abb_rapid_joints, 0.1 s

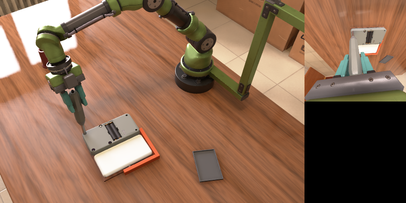R joints 9 38 3 64 -11 98 -133, 514 4 199, -2 35 -94, -100 -4 0, 34. Camera 687 625 912, -39 -52 -76, -80 59 0
MoveAbsJ [9.5,38.3,2.7,64.1,-11.2,98.2,-133.2], vmax, fine, tool0;
g_MoveTo 33.6;

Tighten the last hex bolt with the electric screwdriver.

MoveAbsJ [9.5,38.7,2.7,65.1,-10.7,96.9,-133.0], vmax, fine, tool0;
g_MoveTo 23.6;
